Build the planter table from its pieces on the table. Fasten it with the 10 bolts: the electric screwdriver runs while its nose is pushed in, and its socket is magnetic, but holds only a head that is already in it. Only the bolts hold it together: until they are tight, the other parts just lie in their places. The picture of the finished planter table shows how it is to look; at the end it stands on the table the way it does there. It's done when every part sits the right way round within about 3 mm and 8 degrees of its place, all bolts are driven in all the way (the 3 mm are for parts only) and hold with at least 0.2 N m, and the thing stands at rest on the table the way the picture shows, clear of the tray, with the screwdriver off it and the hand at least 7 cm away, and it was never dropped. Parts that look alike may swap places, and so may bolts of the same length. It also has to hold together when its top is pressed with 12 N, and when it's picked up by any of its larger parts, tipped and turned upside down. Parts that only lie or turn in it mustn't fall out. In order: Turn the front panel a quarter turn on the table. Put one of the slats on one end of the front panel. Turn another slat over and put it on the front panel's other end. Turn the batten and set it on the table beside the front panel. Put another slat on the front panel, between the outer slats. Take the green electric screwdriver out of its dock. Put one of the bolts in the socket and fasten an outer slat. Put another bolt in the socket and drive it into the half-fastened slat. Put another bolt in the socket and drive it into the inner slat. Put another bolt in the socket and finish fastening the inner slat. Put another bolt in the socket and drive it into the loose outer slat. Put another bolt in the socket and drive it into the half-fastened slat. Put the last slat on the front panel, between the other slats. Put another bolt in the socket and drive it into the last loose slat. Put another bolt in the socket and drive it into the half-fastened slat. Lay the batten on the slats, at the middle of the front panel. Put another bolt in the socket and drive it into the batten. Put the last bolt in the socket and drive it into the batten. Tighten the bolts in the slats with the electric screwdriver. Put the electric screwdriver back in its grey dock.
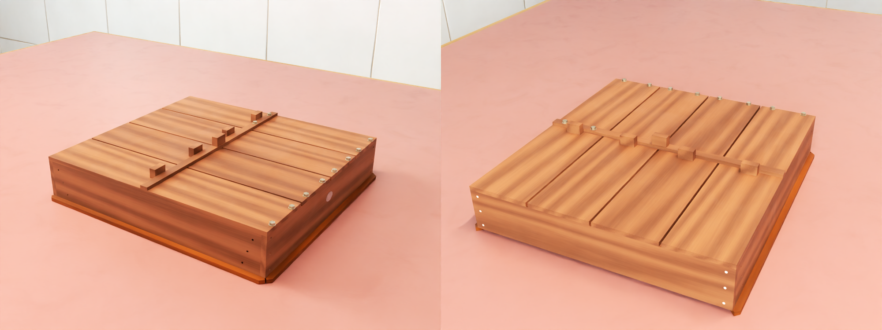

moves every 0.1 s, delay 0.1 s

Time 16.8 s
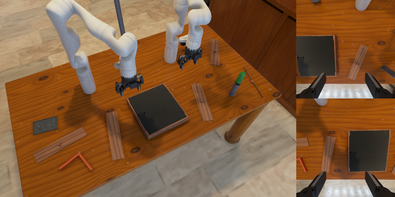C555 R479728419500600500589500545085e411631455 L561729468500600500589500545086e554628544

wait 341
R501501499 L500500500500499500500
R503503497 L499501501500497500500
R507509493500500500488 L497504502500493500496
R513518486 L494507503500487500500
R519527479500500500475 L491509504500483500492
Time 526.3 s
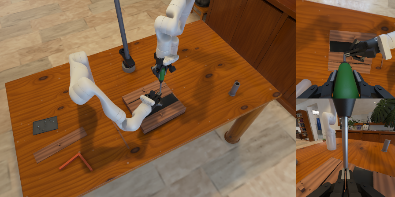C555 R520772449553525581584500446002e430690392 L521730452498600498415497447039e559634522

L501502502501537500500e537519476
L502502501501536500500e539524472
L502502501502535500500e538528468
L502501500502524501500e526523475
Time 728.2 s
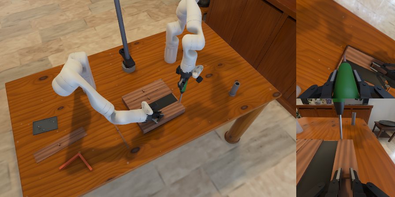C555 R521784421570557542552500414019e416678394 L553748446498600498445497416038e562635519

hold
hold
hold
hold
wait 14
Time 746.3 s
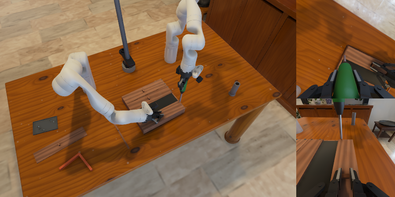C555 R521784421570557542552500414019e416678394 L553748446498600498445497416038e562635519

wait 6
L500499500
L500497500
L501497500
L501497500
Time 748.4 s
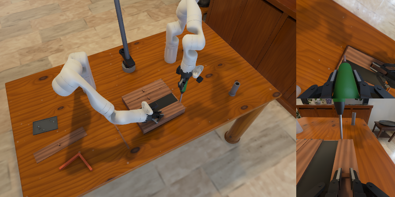C555 R521784421570557542552500414019e416678394 L554748446498600498445497416038e562635519

hold
hold
L500500500
hold
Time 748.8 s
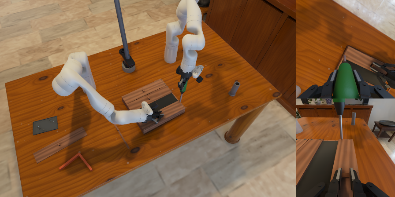C555 R521784421570557542552500414019e416678394 L554748446498600498445497416038e562635519

hold
hold
hold
hold
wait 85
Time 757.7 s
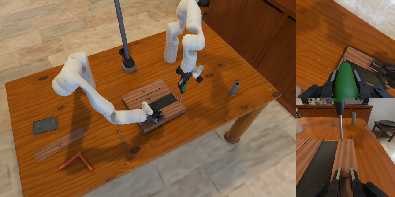C555 R521784421570557542552500414019e416678394 L554748446498600498445497416038e562635519

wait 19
L498502499501500499500
L496503498502500497500
L496506498
L499509500
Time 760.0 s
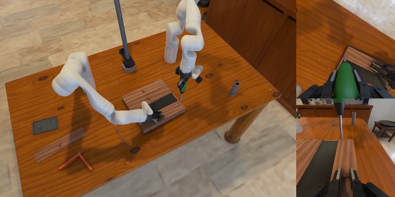C555 R521784421570558542552500414019e416678394 L553749445501600499445500416038e561636517

hold
L500506501
hold
L500506501
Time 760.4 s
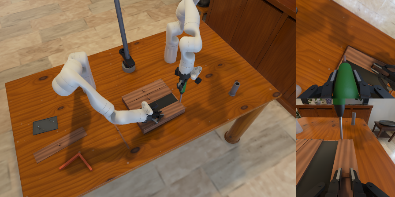C555 R521784421570558542552500414019e416678394 L552750445501600500445501416038e560636516

hold
hold
L501506501
hold
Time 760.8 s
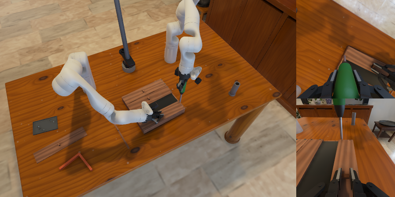C555 R521784421570557542552500414019e416678394 L552750445501600500445500416038e561636516

L500506501
hold
hold
hold
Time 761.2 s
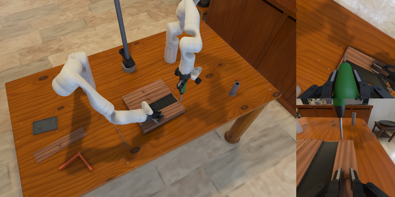C555 R521784421570557542552500414019e416678394 L552750445501600499445500416038e561636516

hold
hold
hold
L500505500
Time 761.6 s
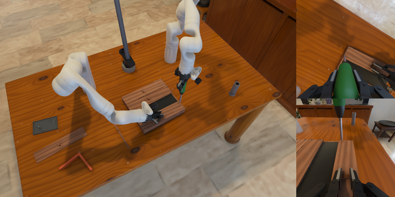C555 R521784421570557542552500414019e416678394 L552750445501600499445500416038e561636516

L500505500
hold
L501505501
hold
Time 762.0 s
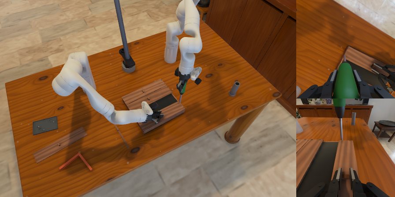C555 R521784421570557542552500414019e416678394 L552751445501600500445500416038e561636516

L500505501
hold
hold
hold
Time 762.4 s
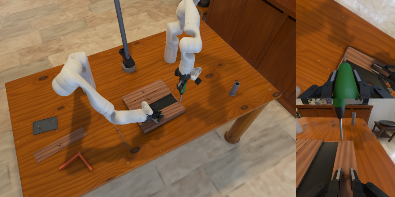C555 R521784421570557542552500414019e416678394 L552751445501600499445500416038e561636516

hold
L500505501
hold
L500504500
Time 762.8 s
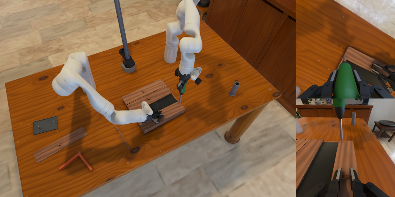C555 R521784421570557542552500414019e416678394 L552751445501600499445500416038e561636516

L500504500
hold
L500505501
hold
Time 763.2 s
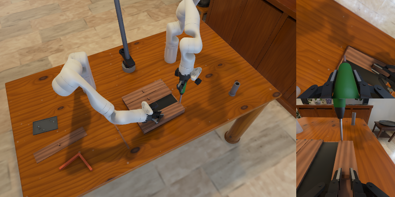C555 R521784421570557542552500414019e416678394 L552751445501600500445500416038e561636516

hold
hold
L500501501
L500498501
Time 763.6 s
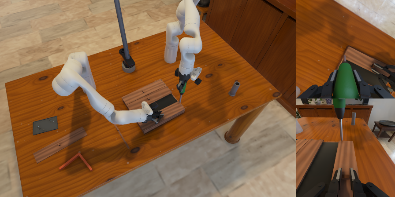C555 R521784421570557542552500414019e416678394 L552751445501600499445500416038e561636516

L500497501
L500497500
L500497500
L500497500
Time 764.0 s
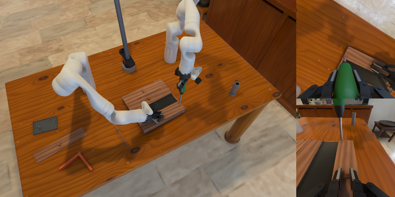C555 R521784421570557542551500414019e416678394 L552750445501600499445500416038e561636516

hold
hold
hold
hold
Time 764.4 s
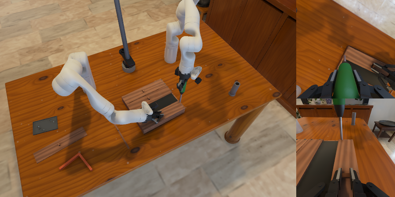C555 R521784421570558542552500414019e416678394 L552750445501600499445500416038e561636517

hold
hold
hold
hold
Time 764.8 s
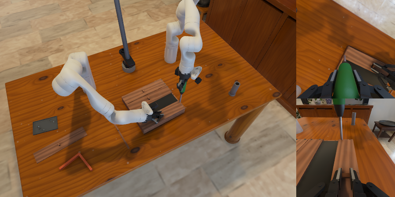C555 R521784421570557542552500414019e416678394 L552750445501600499445500416038e561636517

hold
hold
hold
hold
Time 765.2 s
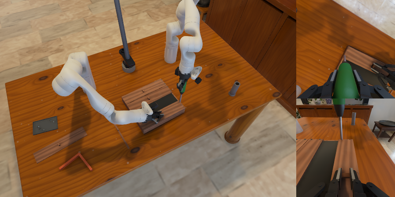C555 R521784421570557542552500414019e416678394 L552750445501600499445500416038e561636517

hold
hold
hold
hold
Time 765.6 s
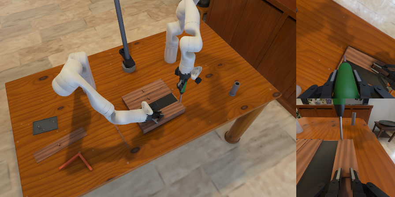C555 R521784421570557542552500414019e416678394 L552750445501600499445500416038e561636517

hold
hold
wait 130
L500501500
L500506500
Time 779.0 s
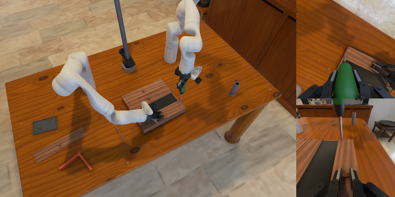C555 R521784421570557542552500414019e416678394 L552750445501600499445500416038e561636517

L500509500
L501504501
L501498501
L501497501
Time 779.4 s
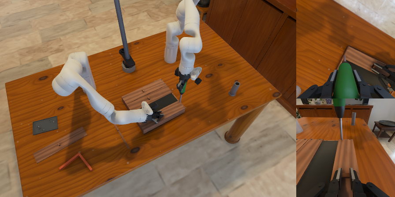C555 R521784421570557542552500414019e416678394 L552750445501600500445500416038e561636516

L500498500
L500498500
hold
hold
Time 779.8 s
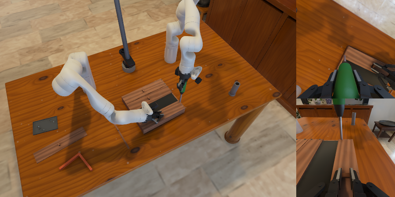C555 R521784421570557542552500414019e416678394 L553750445501600499445500416038e561636517

hold
hold
hold
hold
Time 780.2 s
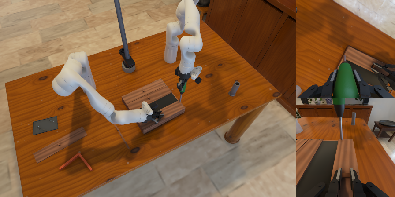C555 R521784421570557542552500414019e416678394 L553750445501600499445500416038e561636517

hold
hold
L500499500
L500503500
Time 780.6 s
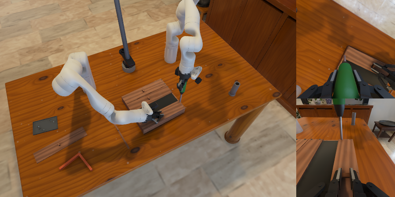C555 R521784421570557542552500414019e416678394 L553750445501600499445500416038e561636517

L500508501
L500506501
L500500501
L500497500
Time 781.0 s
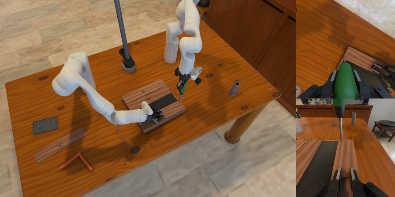C555 R521784421570557542552500414019e416678394 L552750445501600499445500416038e561636516

L500498500
hold
L500498500
hold
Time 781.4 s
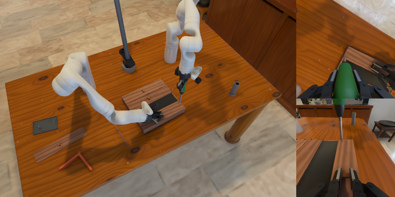C555 R521784421570557542552500414019e416678394 L552750445501600499445500416038e560636516

hold
hold
hold
hold
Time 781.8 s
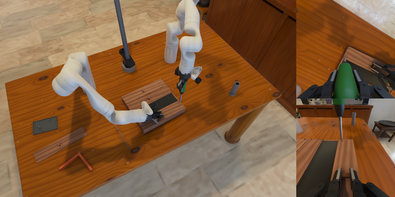C555 R521784421570557542552500414019e416678394 L552750445501600499445500416038e560636517

hold
hold
hold
hold
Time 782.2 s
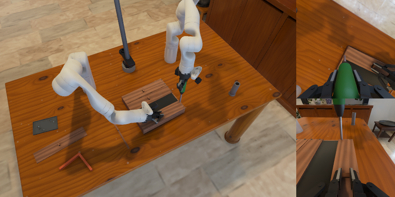C555 R521784421570557542552500414019e416678394 L552750445501600499445500416038e560636516

L500503500
L500509500
L500507501
L500500501
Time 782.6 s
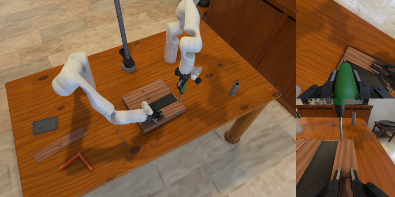C555 R521784421570557542552500414019e416678394 L552750445501600500445500416038e560636516

L500498501
L501499501
L501499501
L500499500
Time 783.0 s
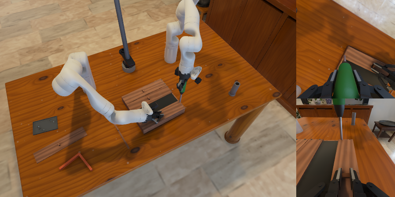C555 R521784421570557542552500414019e416678394 L552750445501600499445500416038e560636517

hold
L500499500
hold
hold
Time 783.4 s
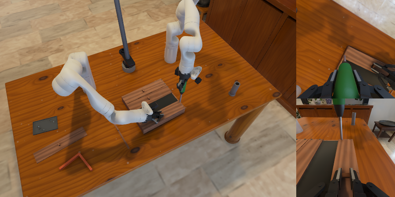C555 R521784421570557542552500414019e416678394 L552750445501600499445500416038e560636517

hold
hold
hold
hold
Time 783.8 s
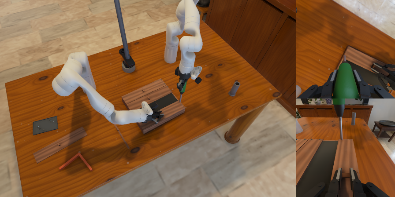C555 R521784421570557542552500414019e416678394 L552750446501600499445500416038e560636517

L500501500
L500506500
L500509500
L500504501
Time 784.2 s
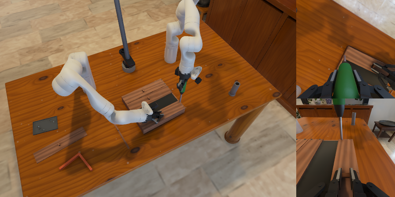C555 R521784421570557542552500414019e416678394 L552750445501600499445500416038e560636516

L500498501
L500497501
L500498501
hold
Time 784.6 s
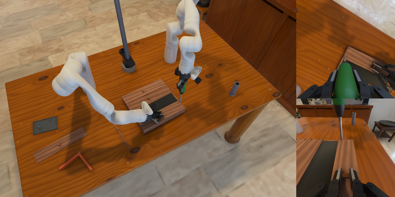C555 R521784421570557542552500414019e416678394 L552750445501600499445500416038e560636517

hold
hold
hold
hold
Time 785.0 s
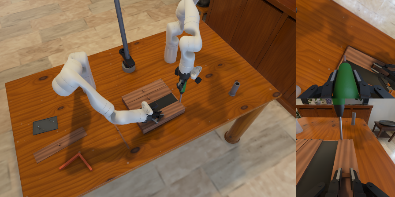C555 R521784421570557542552500414019e416678394 L552750446501600499445500416038e560636517

hold
hold
hold
hold
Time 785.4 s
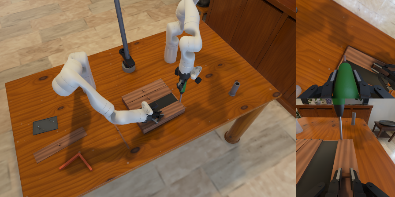C555 R521784421570557542552500414019e416678394 L552750446501600499445500416038e560636517

hold
L500503500
L501509500
L501508500
L500501500
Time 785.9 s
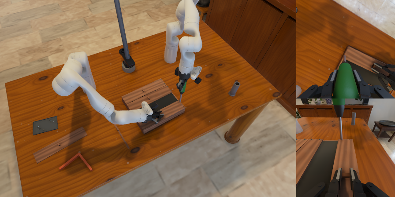C555 R521784421570557542552500414019e416678394 L552750446501600500445500416038e560636516

L500498500
L500498500
L501498500
L500498500
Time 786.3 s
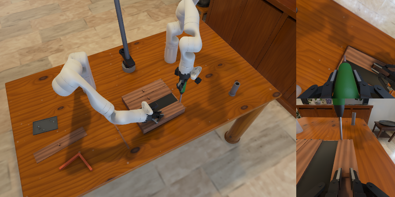C555 R521784421570557542552500414019e416678394 L552750446501600500445500416038e560636516

hold
hold
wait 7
L500504500
L500509499
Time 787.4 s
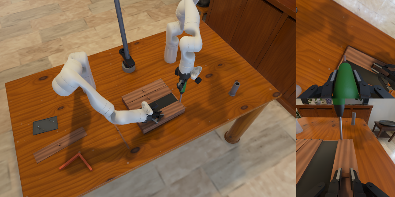C555 R521784421570557542552500414019e416678394 L552750446501600500445500416038e560636517

L500507500
L500500500
L500498501
L500497501
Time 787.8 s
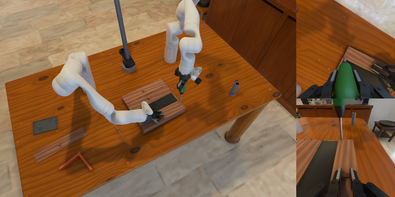C555 R521784421570557542552500414019e416678394 L552750445501600500446501416038e560636516

L500497500
hold
hold
hold
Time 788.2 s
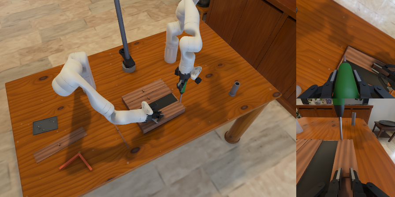C555 R521784421570557542552500414019e416678394 L552750446501600500445500416038e560636517

hold
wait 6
L500502500
L500508500
hold
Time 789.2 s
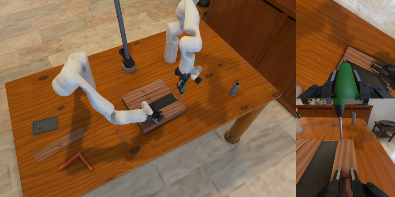C555 R521784421570558542552500414019e416678394 L552750446501600500445500416038e560636516

L500503500
L500499501
L500498501
L500498500
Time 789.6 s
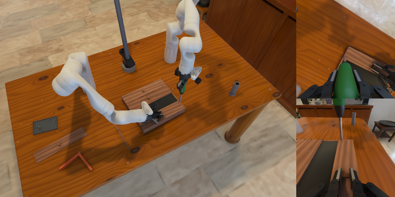C555 R521784421570557542552500414019e416678394 L552750445501600500446500416038e560636516

hold
hold
hold
hold
